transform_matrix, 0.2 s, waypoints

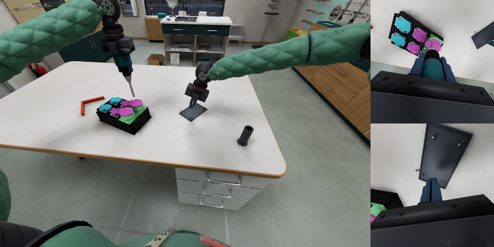R 739 47 66, 6 26 -96, -15 -95 -27, 2. L 691 339 279, 0 0 -100, 0 -100 0, 36. Base. Camera 142 13 539, 69 8 -72, 12 -99 0
right matrix: 0.988 -0.146 0.056 0.739 -0.156 -0.952 0.265 0.047 0.015 -0.270 -0.963 0.066; gripper: 0.002
left matrix: 1.000 -0.004 0.001 0.691 -0.004 -1.000 0.005 0.339 0.001 -0.005 -1.000 0.279; gripper: 0.036
base: 0.000 0.000 0.000

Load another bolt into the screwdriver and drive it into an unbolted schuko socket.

right matrix: 0.994 0.077 0.083 0.745 0.035 -0.906 0.422 0.057 0.108 -0.416 -0.903 0.079; gripper: 0.003
left matrix: 1.000 -0.003 0.004 0.712 -0.003 -1.000 0.003 0.297 0.004 -0.003 -1.000 0.294; gripper: 0.030
